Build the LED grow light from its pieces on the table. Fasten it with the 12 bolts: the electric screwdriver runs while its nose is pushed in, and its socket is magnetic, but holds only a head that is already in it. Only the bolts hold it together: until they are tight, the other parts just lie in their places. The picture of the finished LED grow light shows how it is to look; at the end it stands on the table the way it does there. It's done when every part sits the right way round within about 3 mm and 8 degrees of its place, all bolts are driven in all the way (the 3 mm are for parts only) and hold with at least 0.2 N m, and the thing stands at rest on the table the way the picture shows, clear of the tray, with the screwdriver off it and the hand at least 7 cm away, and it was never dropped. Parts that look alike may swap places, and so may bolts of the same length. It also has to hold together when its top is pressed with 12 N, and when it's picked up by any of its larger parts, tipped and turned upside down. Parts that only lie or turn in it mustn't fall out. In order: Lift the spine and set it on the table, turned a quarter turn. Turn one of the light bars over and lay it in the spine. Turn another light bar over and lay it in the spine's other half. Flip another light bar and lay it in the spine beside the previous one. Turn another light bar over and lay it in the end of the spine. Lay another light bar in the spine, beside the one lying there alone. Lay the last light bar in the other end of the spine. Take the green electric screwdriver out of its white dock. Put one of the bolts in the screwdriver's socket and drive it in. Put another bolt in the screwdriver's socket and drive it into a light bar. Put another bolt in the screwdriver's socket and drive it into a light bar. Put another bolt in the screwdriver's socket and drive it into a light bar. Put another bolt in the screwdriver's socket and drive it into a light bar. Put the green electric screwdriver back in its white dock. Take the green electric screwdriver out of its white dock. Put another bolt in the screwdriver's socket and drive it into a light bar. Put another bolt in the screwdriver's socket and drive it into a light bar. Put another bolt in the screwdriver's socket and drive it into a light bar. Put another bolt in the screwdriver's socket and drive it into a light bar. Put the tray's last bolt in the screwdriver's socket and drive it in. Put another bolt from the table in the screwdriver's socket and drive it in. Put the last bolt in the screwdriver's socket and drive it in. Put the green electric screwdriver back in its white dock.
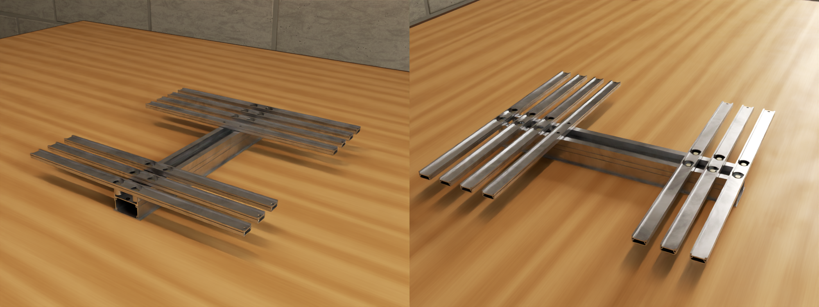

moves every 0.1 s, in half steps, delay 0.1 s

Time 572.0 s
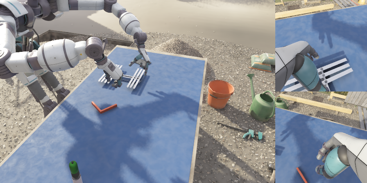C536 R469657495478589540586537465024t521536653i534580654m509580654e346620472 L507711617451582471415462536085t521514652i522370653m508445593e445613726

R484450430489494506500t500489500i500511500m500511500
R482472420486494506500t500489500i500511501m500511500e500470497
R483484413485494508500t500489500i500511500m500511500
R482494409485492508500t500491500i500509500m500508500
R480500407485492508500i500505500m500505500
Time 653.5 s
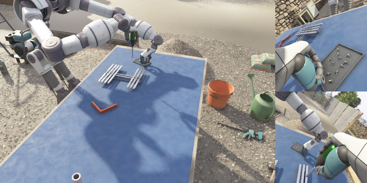C536 R496657623510599513559483579022t522536653i533579654m509579654e384631534 L524737687498600498584503554000t524450632i528434634m509445583e460642745

hold
L500498500
Rt501526491
hold
hold
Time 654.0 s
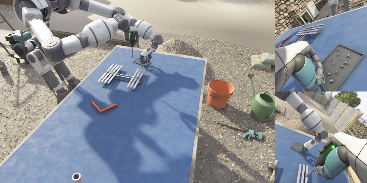C536 R496657623510599513559483579022t521536653i533579654m509579654e384631534 L524736687497600498584503554000t524450632i528434634m509445583e460642745

hold
hold
hold
hold
hold
hold
Rt502525492
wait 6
L500496500
L500492500
L500482500t500498499
L500474500500498500500
L499466499501490501500
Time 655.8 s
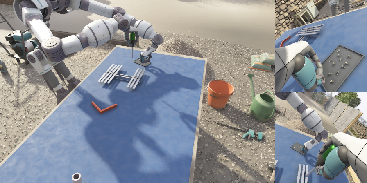C536 R496657623510599514559483579022t521536653i533579654m509579654e384631534 L524734687497600498584503554000t524450632i528434634m509445583e460641747

L497464497504480501500
L494466494507468501500
L494472494510458501500e495474554
L494478492511450500500
L496480490514444500500
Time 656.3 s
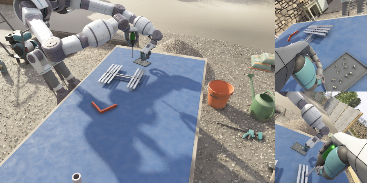C536 R496657623510599514559483579022t521536653i533579654m509579654e384631534 L523725686497600505565498576000t524450632i528434634m509445583e459635759

L494482492514440500500
L494484492514438500500e488472558
L494484492513438498500
L494484492513438498500
L494484492514438500500e494462538
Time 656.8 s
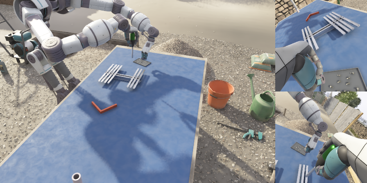C536 R496657623510599514559483579022t521536653i533579654m509579654e384631534 L521721684491598516517486598000t524450632i528434634m509445583e457629771

L497482492514438500500
L496484490514440500500
L496484493516440498500e499452516
R500496503500502500500 L494484492516438498500
R500496506500506500500 L496482490514438497500
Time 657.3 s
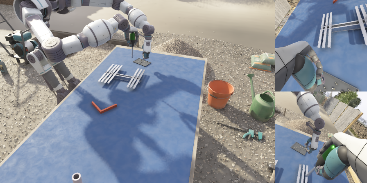C536 R496657623510599513560483578022t521536653i533579654m509579654e384631534 L520717682481596522465472589000t524450632i528434634m509445583e457617776

R503498511500512500500 L494486492514440497500e507454496
R506496520500518500500 L496484493514444497500
R511494529500526500500 L494482492513452490500
R512494537499534499500 L493482493511466483500
R512494542499538499500 L489482492508484472500
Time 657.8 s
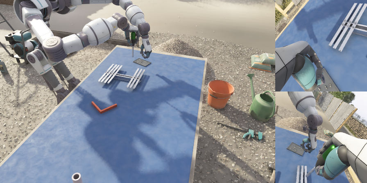C536 R498657627511599512571484568022t521536653i533579654m509579654e386630535 L519714680476594523430467564000t524450632i528434634m509445583e459607774

R514490544500540497500 L486482492508500463500e495470511
R514490544500542497500 L481482490508514452500
R514490544500542497500 L481482490507524446500
R514492544500540500500 L479486491506530445500
R516492544500540500500 L481486493506530445500
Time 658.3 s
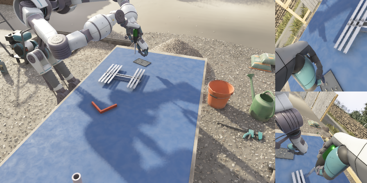C536 R502655638515599507592483536022t521536653i533579654m509579654e394630541 L517709678519594528428494569000t524450632i528434634m509445583e456604780

R518492545499540499500e548496546 L481488493506530445500e485530530
R517496546499542499500 L482490496507530443500
R515492545499542499500 L481488493507532443500
R514494544499540499500 L482492496509530445500
R514494549499538499500 L484492496507530443500e483546523
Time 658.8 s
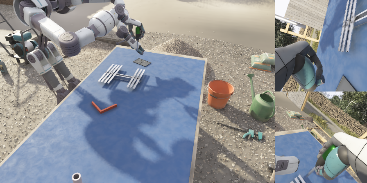C536 R506653649517598501598483502022t521536653i533579654m509579654e406630554 L514704676566572521452519586000t524450632i528434634m509445583e452613788

R512498556497534500500e557492571 L486494497507530443500
R514502566497526500500 L487496499507530443500
R513506573497520500500 L490494499507530443500
R509514575e541502573 L492498500506526450500e486534512
R508520569499506499500 L496498502505522457500
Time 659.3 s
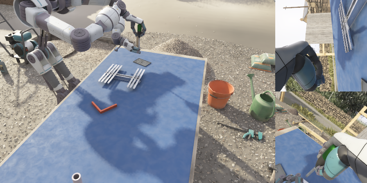C536 R509655665517599497597483482022t521536653i533579654m509579654e419630572 L512700674594533503486529595000t524450632i528434634m509445583e448623792

R505518552 L497496500505516469500
R501520534500500500500 L497502500504510482500
R500514517 L500500500503504489500i500501500
R500510506
hold
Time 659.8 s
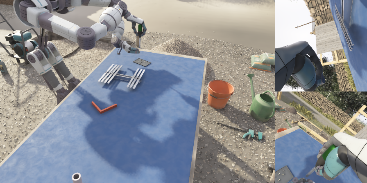C536 R510659674517599497597483481022t521536653i533579654m509579654e422632579 L512699673598517496499528596000t524450632i528434634m509445583e447626793

R499500499
Lt501498499
L499500501
hold
hold
hold
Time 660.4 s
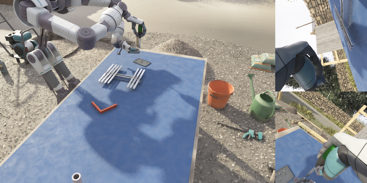C536 R510660673517598497597483481022t521536653i533579654m509579654e422632579 L512699673598517496499528596000t524450632i528435634m509445583e447626793

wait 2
Le490516510
Le481532520
Re501494499 Le474542525
L500498500e472540523
Le471538522
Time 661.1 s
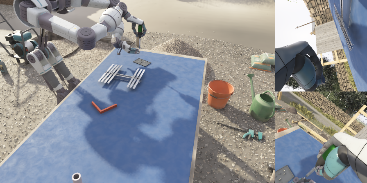C536 R510660673517598497597482481022t521536653i533579654m509579654e422632579 L512699673598517497498528596000t524450632i528435634m509445583e442633797

Le472540520
Le474540519
Le472540518
Le471538516
Le471538513
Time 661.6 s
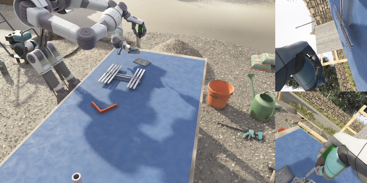C536 R510660673517598497597483481022t521536653i533579654m509579654e422632579 L512699673598518497498528596000t524450632i528435634m509445583e435643801

Le472538512
Le472538512
Le472538509
Le472538509
Le470538508
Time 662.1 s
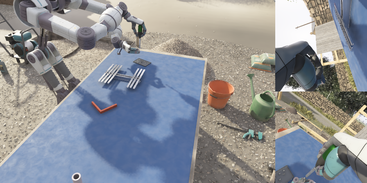C536 R510660673517598497597483481022t521536653i533579654m509579654e422632579 L512699673598518497498527596000t524450632i528435634m509445583e428652804

Le472536506
hold
hold
hold
hold
hold
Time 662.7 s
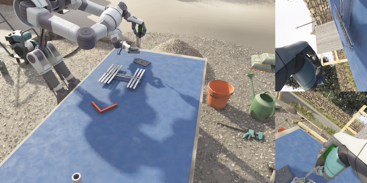C536 R510660673517598497597483481022t521536653i533579654m509579654e422632579 L512699673598517496499528596000t524450632i528435634m509445583e425657804

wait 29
R500498500500496500500
R500498500500492500500
R499498499500484500500
R499498499500476500500
R500498497500470500500
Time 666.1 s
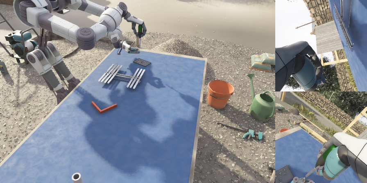C536 R510660674517598498598483491022t521536653i533579654m509579654e420632576 L512699673598517496499528596000t524450632i528435634m509445583e425657804

R500498497500464500500e481496462
R500498497500460500500
R500498497501458499500
R500498497503458500500
R500498497503458500500
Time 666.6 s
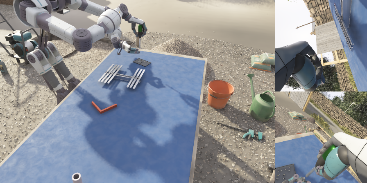C536 R510660673517598503595482524022t521536653i533579654m509579654e416631567 L512699673598517496499528596000t524450632i528435634m509445583e425657804

R501496499501458501500e487490473
R501498499501460501500
R501498499503460500500
R500498497501458499500
R501498496500458500500
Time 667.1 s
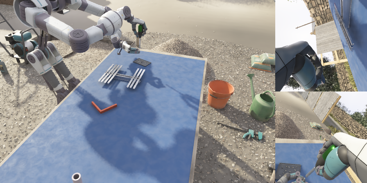C536 R510660673515598509581482557022t521536653i533579654m509579654e413630563 L512699673598517496499528596000t524450632i528435634m509445583e425657805

R503496497501458501500
R501498499501458501500e501496501
R501500499501460501500
R501498499500460500500
R501500499501458501500
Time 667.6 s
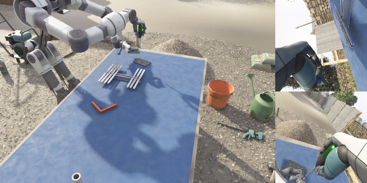C536 R510660673511598513558483579022t521536653i533579654m509579654e414630564 L512699673598517496499528596000t524450632i528435634m509445583e425657804

R501498499501458501500
R503498500500460500500
R503496500500460500500
R501498501500458500500
R500500500499458501500e523494542
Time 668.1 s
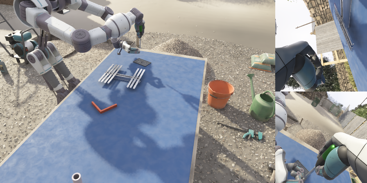C536 R511659673506598517526482595022t521536653i533579654m509579654e418633571 L512699673598517497499528596000t524450632i528435634m509445583e425657804

R501500499499460501500
R503496500499460501500
R501498501499462501500
R501498501499468501500
R501500499499476501500
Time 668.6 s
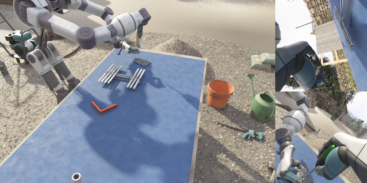C536 R511660673500598518492482598022t521536653i533579654m509579654e424631583 L512699673598517497499528596000t524450632i528435634m509445583e425657804

R500500500497484500500
R500498500497490500500
hold
hold
R500498500500500500500
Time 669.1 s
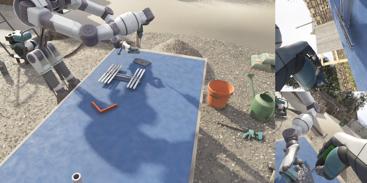C536 R511660673498599517481483597022t521536653i533579654m509579654e426630587 L512699673598517496499528596000t524450632i528435634m509445583e425657804

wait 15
Rt503525492
hold
hold
hold
hold
hold
hold
hold
hold
hold
hold
R499500499
R497502497
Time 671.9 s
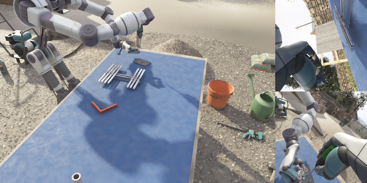C536 R511660673498599517482483597022t522536653i533579654m509579654e426630587 L512699673598517496499528596000t524450632i528435634m509445583e425657804

R497508497
R497512494
R497514494
R497512494e497502494
R499508499
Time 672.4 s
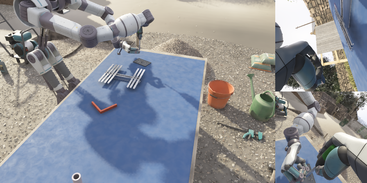C536 R510663672498599517482483597022t522536653i533579654m509579654e425631585 L512699673598517496499528596000t524450632i528435634m509445583e425657804

R499504499t502524492
hold
R500500500
Rt502525492
hold
hold
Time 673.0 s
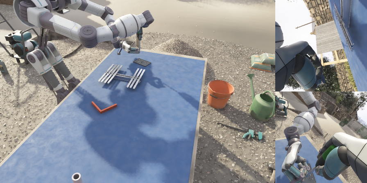C536 R510664672498599517482483597022t521536653i533579654m509579654e424632585 L512699673598517496499528596000t524450632i528435634m509445583e425657804

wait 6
R500500500
hold
hold
hold
R500500500
hold
R500500503
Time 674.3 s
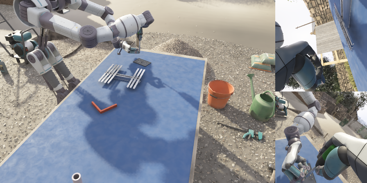C536 R510665672498599517482483597022t521536653i533579654m509579654e424632586 L512699673598517496499528596000t524450632i528435634m509445583e425657804

hold
hold
R500500500t502524492
hold
R500500500
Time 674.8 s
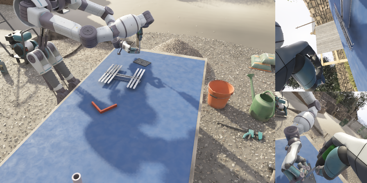C536 R510665672498599517482483597022t521536653i533579654m509579654e425632586 L512699673598517496499528596000t524450632i528435634m509445583e425657804

Rt502525492
R499500501
hold
hold
R500498500
R500500500
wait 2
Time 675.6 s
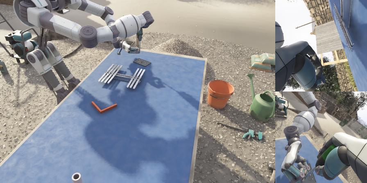C536 R510666673498599517482483597022t521536653i533579654m509579654e425632586 L512699673598517496499528596000t524450632i528435634m509445583e425657804

R500500500
Rt502524492
R501500501
hold
Rt502525492
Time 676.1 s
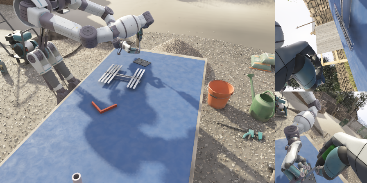C536 R511666673498598517482483597022t521536653i533579654m509579654e425632587 L512699673598517496499528596000t524450632i528435634m509445583e425657804

R499500501
hold
hold
hold
hold
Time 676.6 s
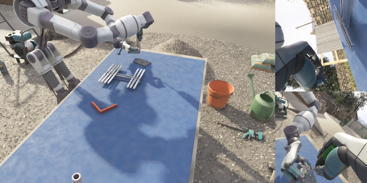C536 R511666673498599517482483597022t521536653i533579654m509579654e425633587 L512699673598517496499528596000t524450632i528435634m509445583e425657804

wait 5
Rt502524492
hold
hold
R499498499
R499498499501502501500t502525492
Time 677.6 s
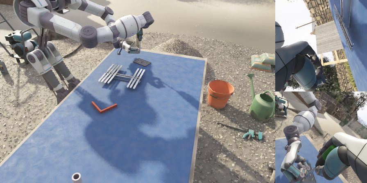C536 R511666673498598517482483597022t521536653i533579654m509579654e425633586 L512699673598517496499528596000t524450632i528435634m509445583e425657804

R499498499501512501500
R499500499500524500500
R499498499500532500500
R497498500500532500500
R497498500500532500500t502524492
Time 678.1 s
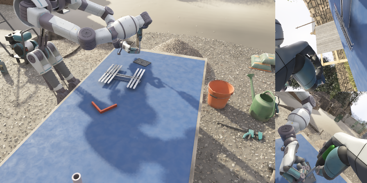C536 R510666673500598517498483598022t521536653i533579654m509579654e421635579 L512699673598517496499528596000t524450632i528435634m509445583e425657804

R497498500501534499500
R497498500501534499500e478502459
R497498500500532500500
R499498501500532500500
R499500501500534500500
